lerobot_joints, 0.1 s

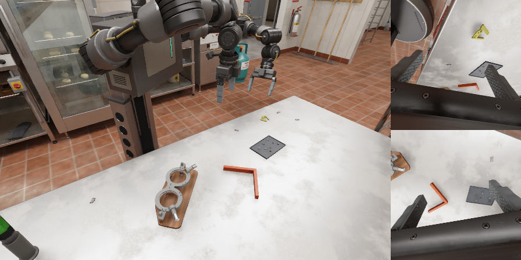R joints 115 6 -98 104 -78 23 -171, 457 -29 277, 0 0 -100, 0 100 0, 110. L joints 87 58 -92 94 -69 21 24, 514 342 138, -2 -47 -88, 97 -22 10, 110. Torso joints 706. Base. Camera 714 -734 642, -40 70 -59, 88 48 -2
{"right_j1.pos": 115.2, "right_j2.pos": 5.5, "right_j3.pos": -98.2, "right_j4.pos": 103.8, "right_j5.pos": -78.1, "right_j6.pos": 23.1, "right_j7.pos": -171.2, "right_grip.pos": 100, "left_j1.pos": 86.6, "left_j2.pos": 58.2, "left_j3.pos": -91.9, "left_j4.pos": 93.7, "left_j5.pos": -69.2, "left_j6.pos": 21.1, "left_j7.pos": 24.3, "left_grip.pos": 100, "t1.pos": 705.7, "forward.pos": 0.0, "left.pos": 0.0, "turn_left.pos": 0.0}

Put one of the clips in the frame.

{"right_j1.pos": 116.3, "right_j2.pos": 5.6, "right_j3.pos": -97.7, "right_j4.pos": 103.3, "right_j5.pos": -78.7, "right_j6.pos": 24.6, "right_j7.pos": -171.7, "right_grip.pos": 100, "left_j1.pos": 97.0, "left_j2.pos": 52.8, "left_j3.pos": -103.2, "left_j4.pos": 93.4, "left_j5.pos": -70.1, "left_j6.pos": 20.8, "left_j7.pos": 17.9, "left_grip.pos": 100, "t1.pos": 692.2, "forward.pos": 0.0, "left.pos": 0.0, "turn_left.pos": 0.0}
